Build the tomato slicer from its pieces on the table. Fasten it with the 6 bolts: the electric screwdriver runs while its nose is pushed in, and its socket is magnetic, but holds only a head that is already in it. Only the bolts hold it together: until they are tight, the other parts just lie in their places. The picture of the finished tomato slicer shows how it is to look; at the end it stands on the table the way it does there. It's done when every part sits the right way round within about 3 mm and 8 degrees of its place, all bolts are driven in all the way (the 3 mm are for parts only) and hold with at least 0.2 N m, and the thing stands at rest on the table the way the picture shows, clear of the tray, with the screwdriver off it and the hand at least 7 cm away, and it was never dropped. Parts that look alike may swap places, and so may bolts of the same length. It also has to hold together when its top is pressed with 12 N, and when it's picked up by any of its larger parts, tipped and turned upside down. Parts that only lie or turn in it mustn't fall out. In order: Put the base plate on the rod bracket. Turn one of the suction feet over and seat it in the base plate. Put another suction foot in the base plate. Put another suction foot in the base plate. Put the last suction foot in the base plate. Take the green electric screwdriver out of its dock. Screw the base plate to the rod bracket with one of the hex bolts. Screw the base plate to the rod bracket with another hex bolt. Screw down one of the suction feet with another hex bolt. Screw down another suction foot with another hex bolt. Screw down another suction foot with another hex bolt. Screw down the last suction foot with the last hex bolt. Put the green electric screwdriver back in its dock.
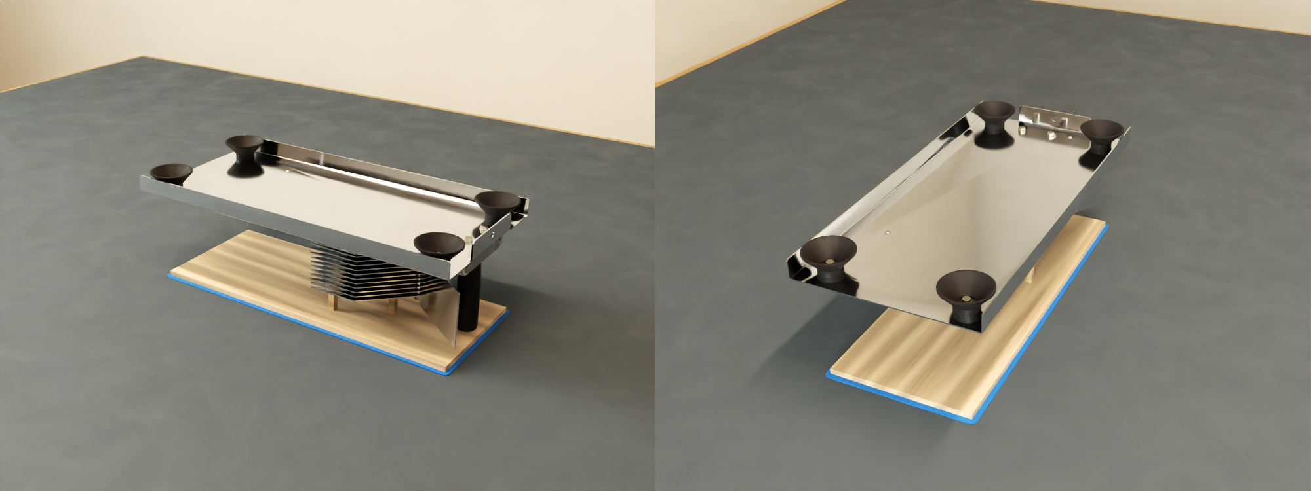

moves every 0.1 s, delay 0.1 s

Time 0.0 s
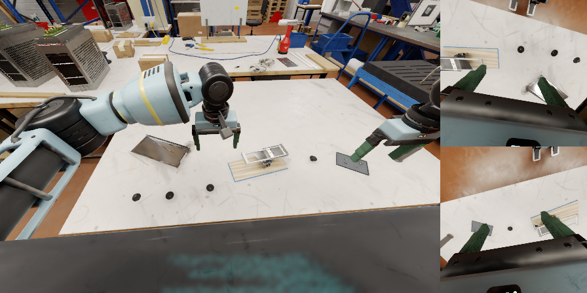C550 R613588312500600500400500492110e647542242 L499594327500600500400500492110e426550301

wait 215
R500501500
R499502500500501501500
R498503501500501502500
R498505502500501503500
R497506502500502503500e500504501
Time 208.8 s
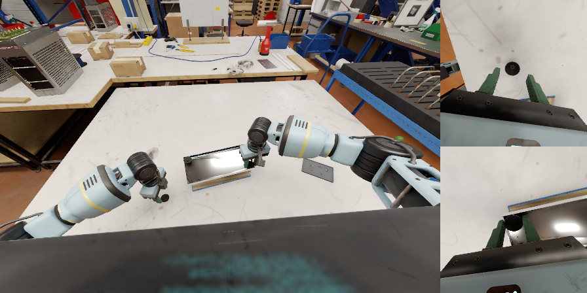C550 R535641341500600500404500473037e600573299 L439654311500600499510501600056e386599255

hold
hold
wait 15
R500498500 L500502500
R500495501 L500505500
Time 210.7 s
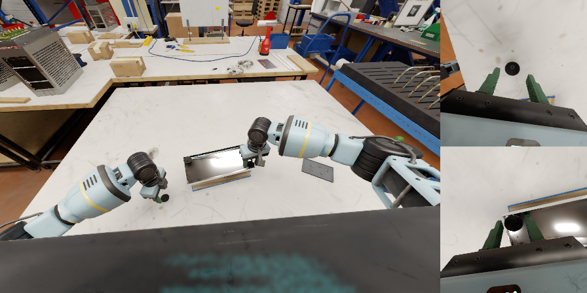C550 R535641341500600500404500473046e600573299 L439654311500600499510501600056e386599255

R500489501 L500510499
R500483500 L501514498
R500480500 L501516497
R500482501 L500516498
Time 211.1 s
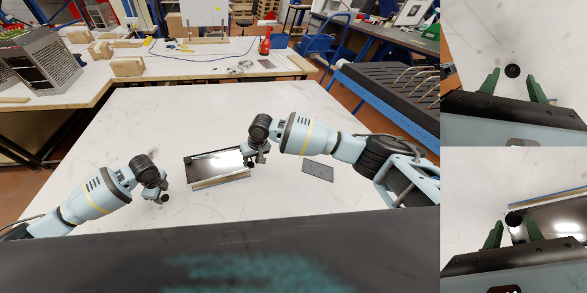C550 R535637341500600501404500473046e600571299 L439658311500600499510501600056e387600255

R500486501 L500513500
R500491500 L501509501
R501496499 L501505500
L500503500
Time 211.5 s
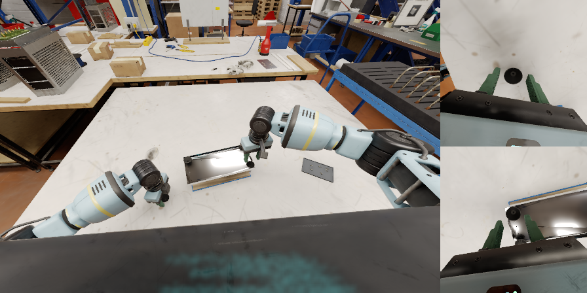C550 R535630341500600500404500473046e601569300 L440663311500600499510501600056e388601254

R500500500 L500501500
hold
L500500500500500500460
L500500500500500500460
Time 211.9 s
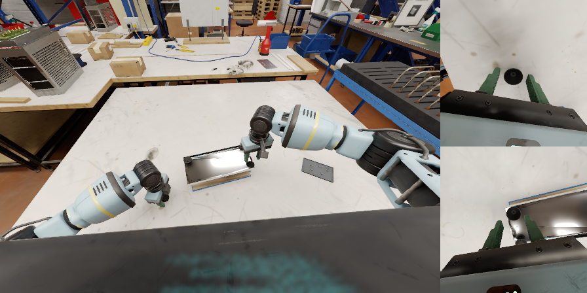C550 R535630341500600500404500473046e601569300 L440664311500600499510501600056e389602254

L500500500500500500460
L500500500500500500463
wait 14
L500499500
L500496500
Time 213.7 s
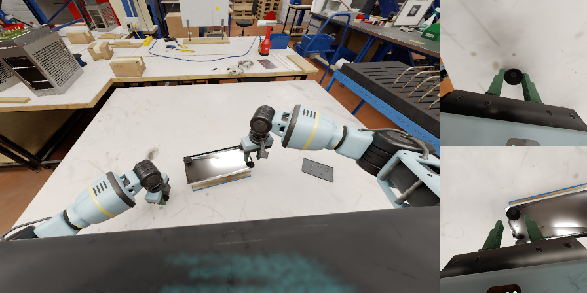C550 R535630341500600500404500473046e601569300 L440664311500600499510501600037e389602254

L500490500
L501482500500503500500
L503474501500507500500
L505468502500513500500
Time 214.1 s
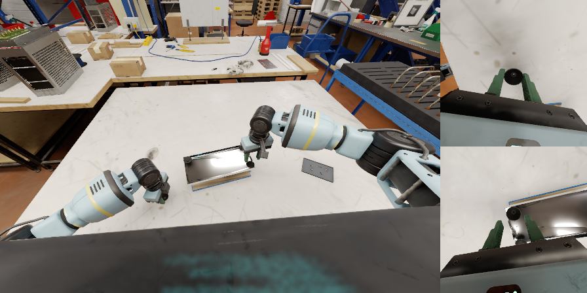C550 R535630341500600500404500473046e601569300 L440660310500600500512500599037e387600254

L506465503499519500500
L508463503499522500500
L510464503500524500500
L513468505500526500500
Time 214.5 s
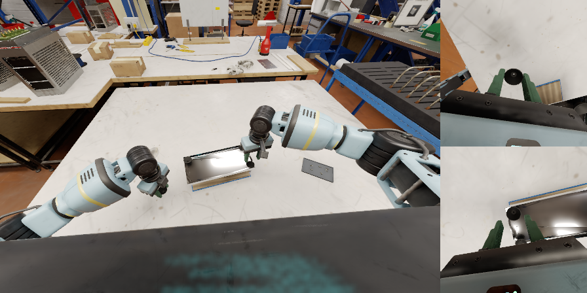C550 R535630341500600500404500473046e601569300 L443644312500600499537501593037e386595260

L516473507500526500500
L522481509500526500500
L528489512500526499500
L534494514500526499500
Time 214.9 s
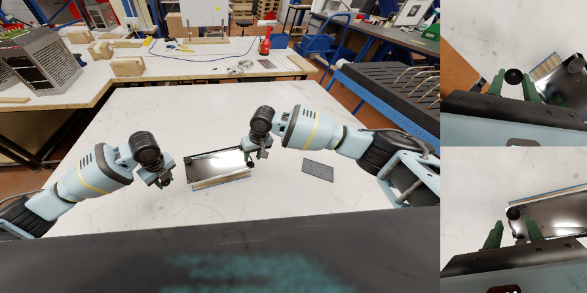C550 R535630341500600500404500473046e601569300 L450632314499600500570501571037e389590269

L536498514500524500500
L533501513500522500500
L528501511500519500500
L519501507501513499500
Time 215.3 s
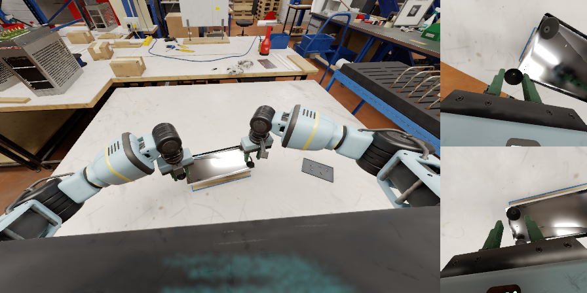C550 R535630341500600500404500473046e601569300 L465631320500600499592501540037e401589279

L512500504501508499500
hold
hold
hold
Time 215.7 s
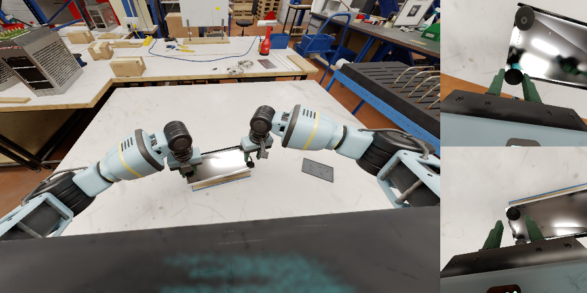C550 R535630341500600500404500473046e601569300 L471631323500600500596500527037e406588282

L500500500
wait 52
L500502500
L500504500
L500508500
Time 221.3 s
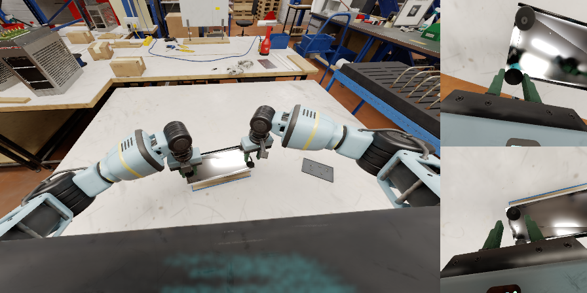C550 R535630341500600500404500473046e601569300 L470632323500600500596500527037e406588282

L500512501
L500514501
L499514500
L499512499
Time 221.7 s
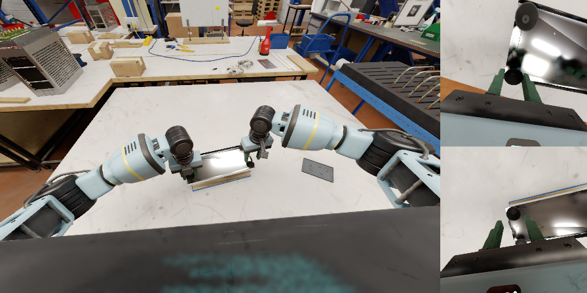C550 R535630341500600500404500473046e601569300 L470637323500600500596500527037e406590281

L499509499
L500506499
L500504500
hold
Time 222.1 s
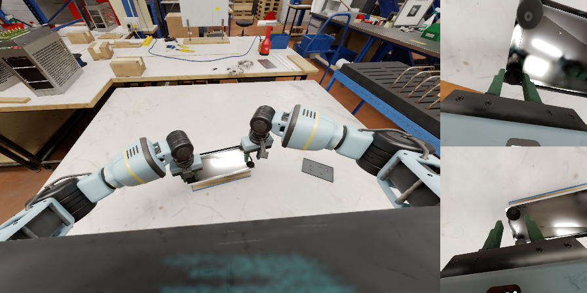C550 R535630341500600500404500473046e601569300 L470641322500600500596500527037e406591280

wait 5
L500501500
hold
L501501500
L501501500
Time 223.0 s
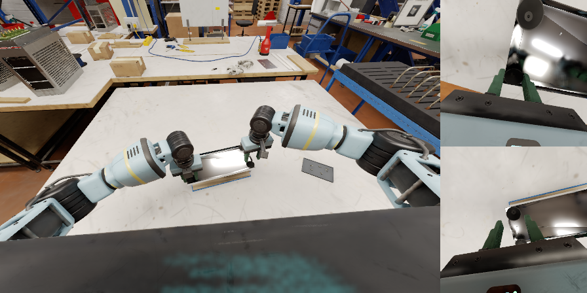C550 R535630341500600500404500473046e601569300 L470641323500600500596500527037e406592280

L500501500
L500501500
L500501501
L500502500
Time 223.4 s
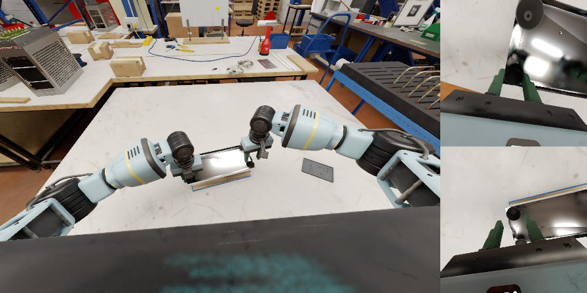C550 R535630341500600500404500473046e601569300 L470642323500600500596500527037e406592280

hold
L500500500
hold
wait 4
L500500500500500500514
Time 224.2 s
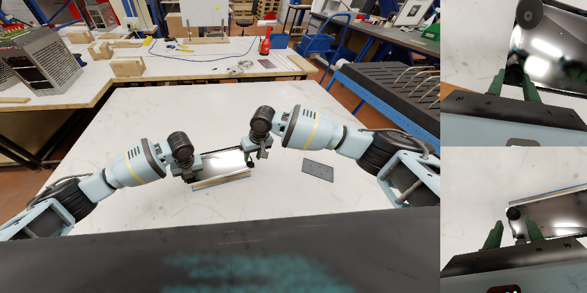C550 R535630341500600500404500473046e601569300 L470642323500600500596500527037e406592280

L500500500500500500509
hold
hold
hold
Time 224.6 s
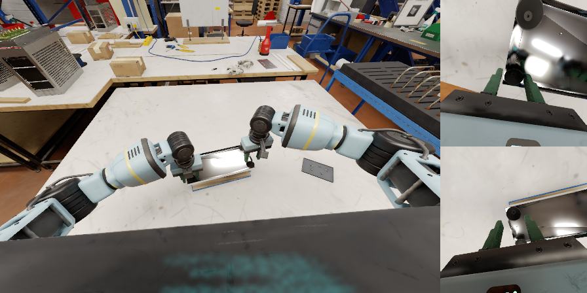C550 R535630341500600500404500473046e601569300 L470642323500600500596500527046e406592280

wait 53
L500498500
L500496500
L500491500
L500485499
L500482500
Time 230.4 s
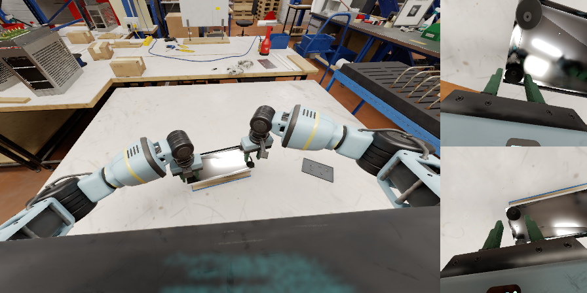C550 R535630341500600500404500473046e601569300 L470639323500600500596500527046e406590281

L500482500
L500485500
L500490500
L500495500
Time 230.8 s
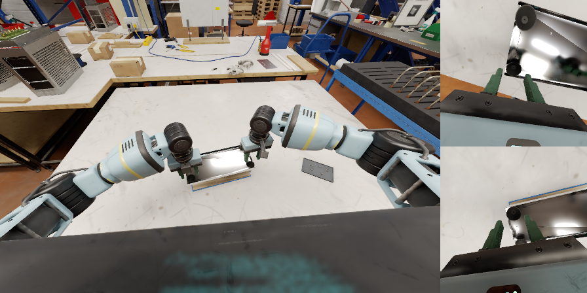C550 R535630341500600500404500473046e601569300 L470632323500600500596500527046e406588282

hold
hold
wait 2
R500499500 L500499500
R500498500 Le500503503
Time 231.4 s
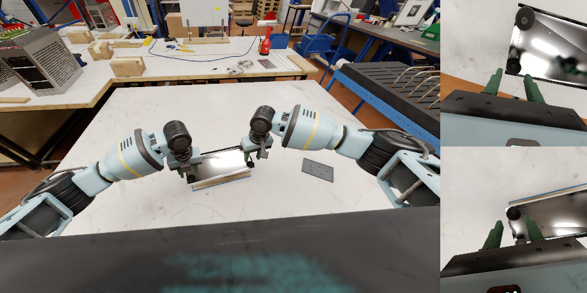C550 R535630341500600500404500473046e601569300 L470631323500600500596500527046e406588282

R500498501 L500499501e499507505
Re504509506 Le498511508
Re505510507 L500497501e498512510
R500498500e506513508 Le499516511
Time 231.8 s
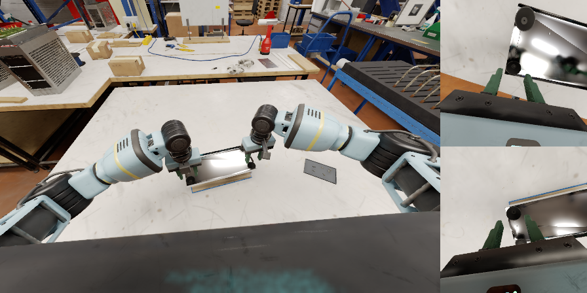C550 R536626337500600500404500473046e602567297 L471627318500600500596500527046e405587280

Re505514509 Le500518512
Re505516509 Le501519513
Re504517509 Le501519513
Re503517509 L500499500e502519513
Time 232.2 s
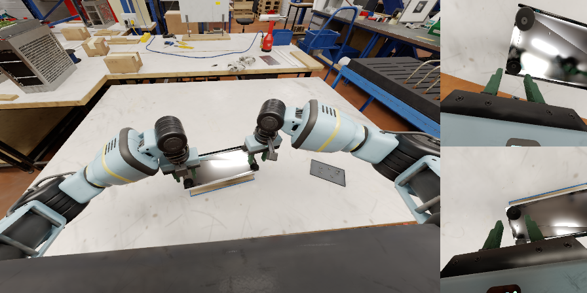C550 R536616329500600500404500473046e605564293 L471617311500600500596500527046e406585277

R500499500e502516508 Le502517513
R500500500e501515507 Le500510514
Re501514507 L500500500e497504514
Re500513506 L500501500e497502512
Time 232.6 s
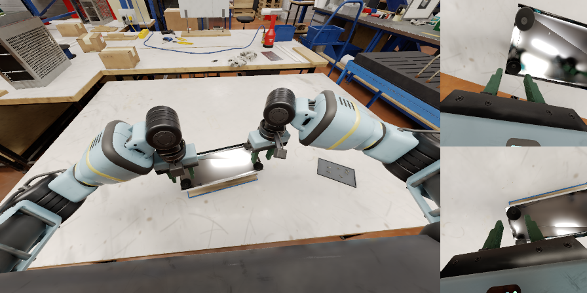C550 R537605324500600501404500473046e607560291 L472606305500600500596500527046e406581277

R500500500e500511505 L500501500
R500501500 Le498501507
L500501500
R499501500 L500501500
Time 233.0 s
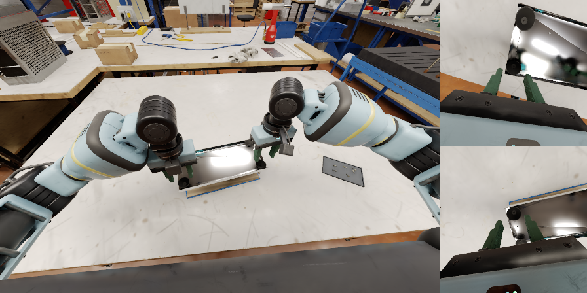C550 R537598321500600501404500473046e607558290 L472599302500600500596500527046e405575279

hold
R500502500
hold
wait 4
L500500500
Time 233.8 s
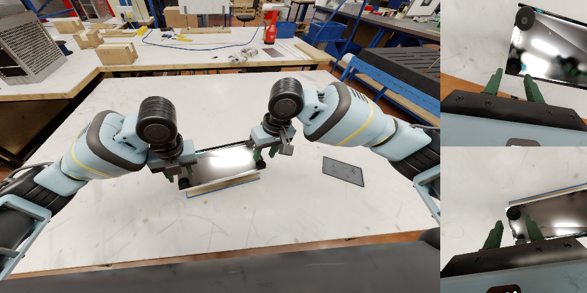C550 R537599321500600500404500473046e607559290 L472600302500600500596500527046e405576279

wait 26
B500499499
B501497497
B502494494
B503490491
R501500500 B503487488
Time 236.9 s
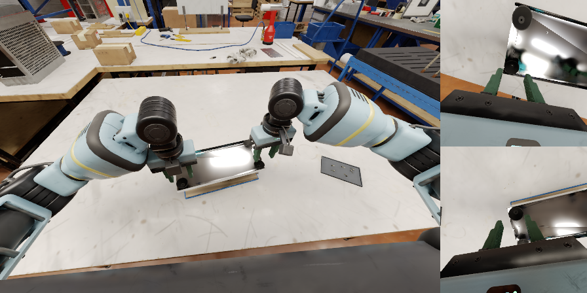C550 R537599321500600500404500473046e607559290 L472600302500600500596500527046e405576279

B504485485
B505482482
B505480479
B506477477
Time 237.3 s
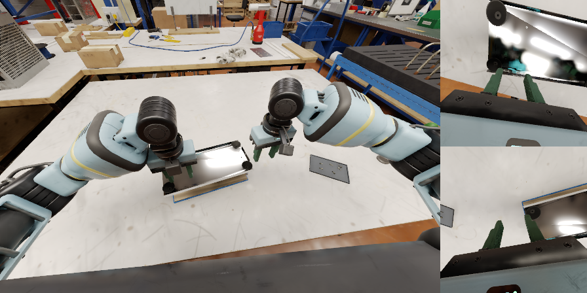C550 R537599321500600500404500473046e607559291 L472600302500600500596500527046e405576279

B507474475
B507472473
B507471471
B508468468
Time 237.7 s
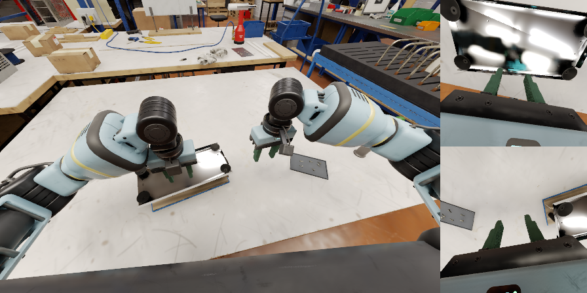C550 R537599321500600500404500473046e607559290 L472600302500600500596500527046e405576279

B509467467
B509465466
B509464464
B509463463
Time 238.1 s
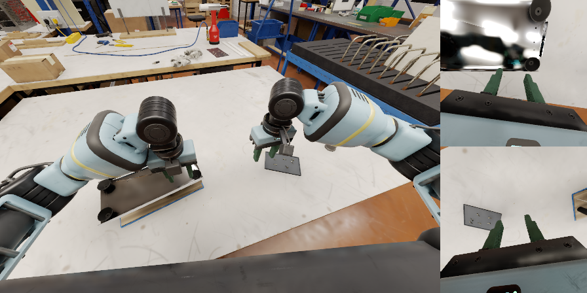C550 R537599321500600500404500473046e607559290 L472600302500600500596500527046e405576279

B509462463
B509461462
B510461462
B510461462
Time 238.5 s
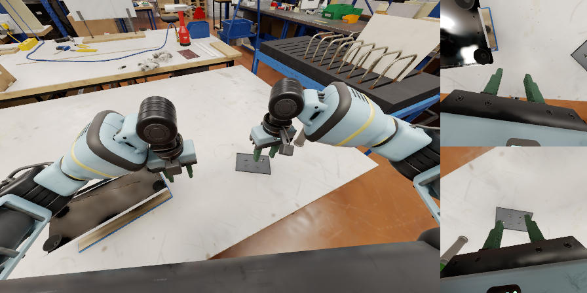C550 R537599321500600500404500473046e607559290 L472600302500600500596500527046e405576279

B509461462
B509462462
B509462462
B509463463
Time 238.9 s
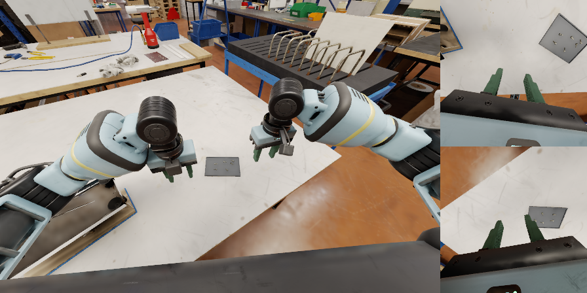C550 R537599321500600500404500473046e607559290 L472600302500600500596500527046e405576279

B509463464
B509465466
B509466466
B508468468
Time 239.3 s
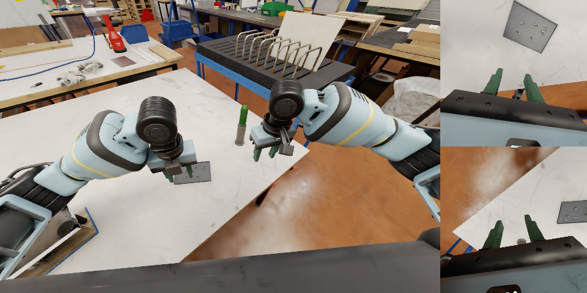C550 R537599321500600500404500473046e607559290 L472600302500600500596500527046e405576279

B508471471
B507473473
B506474474
B506476477
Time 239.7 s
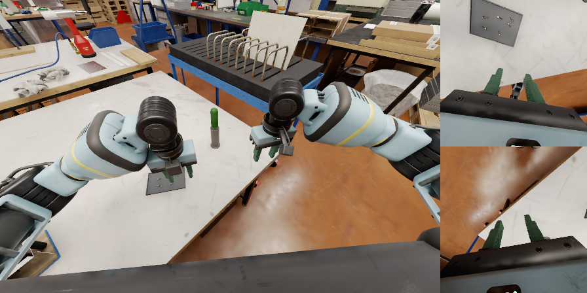C550 R537599321500600500404500473046e607559290 L472600302500600500596500527046e405576279

B506479479
B505482482
B504485485
B503487487
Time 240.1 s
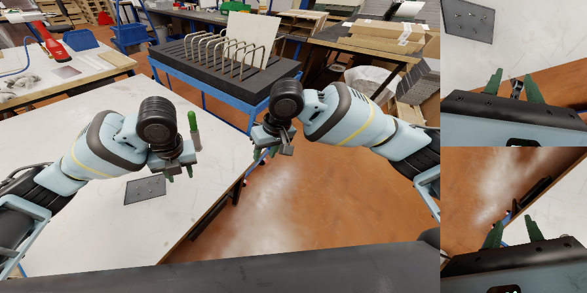C550 R537599321500600500404500473046e607559290 L472600302500600500596500527046e405576278

B503490490
B502493493
B501496496
hold
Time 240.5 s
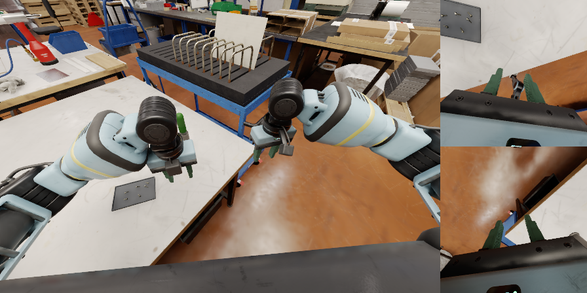C550 R537599321500600500404500473046e607559290 L472600302500600500596500527046e405576278

hold
hold
hold
hold
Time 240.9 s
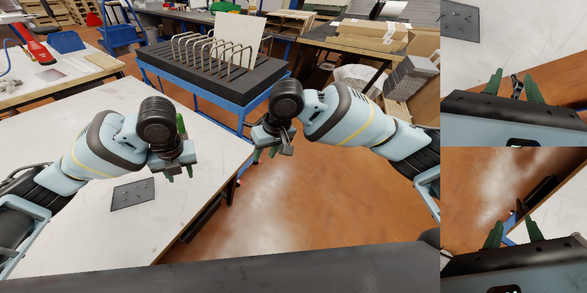C550 R537599321500600500404500473046e607559290 L472600302500600500596500527046e405576279

hold
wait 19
L500496501500498500500
L499490502500495500500e498489504
L499479505500489500500e495475508
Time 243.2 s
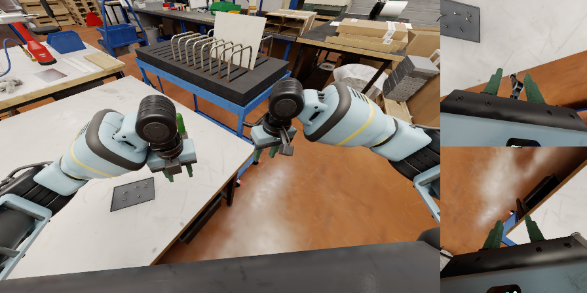C550 R537599321500600500404500473046e607559290 L472599302500600500596500529046e405575279

L498469507500484500500e495464511
L498461509500480500500e495454512
L498455511499476500500e495446510
L498452510499475500500e496442506
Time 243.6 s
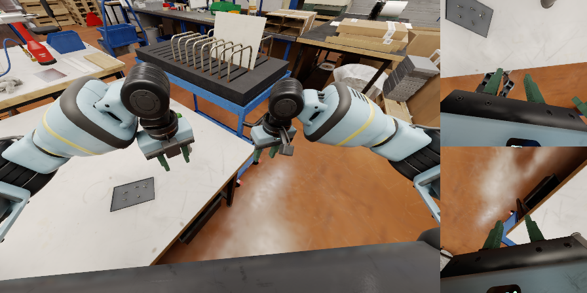C550 R537599321500600500404500473046e607559290 L471584306500600500585500553046e403560283

L499452510500476500505e497441502
L499455511500476500500e499443498
L498459513500475500503e501446494
Re500499500 L497467521500475500500e504453493
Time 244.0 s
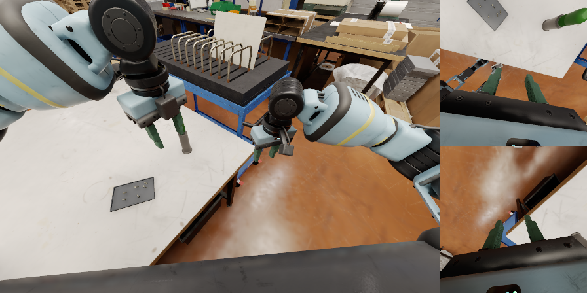C550 R537599321500600500404500473046e607559291 L470564311500600500559500581052e402535285

L496477529500476499504e508464495
L495489537500476500500
L494491543501476500500e516490505
L492501545500475500500
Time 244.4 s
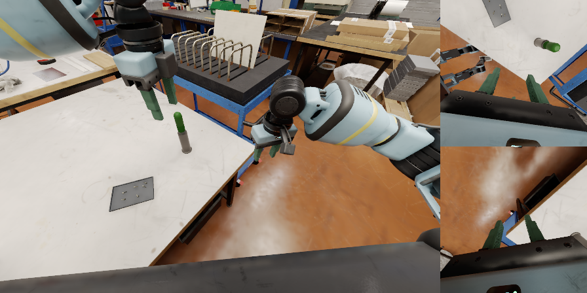C550 R537598320500600501404500473046e607558290 L469554324500600499524500597056e406519283

L491505546501475500500
L491513543500476500500
L492515539501476500500
L493527531501476501500
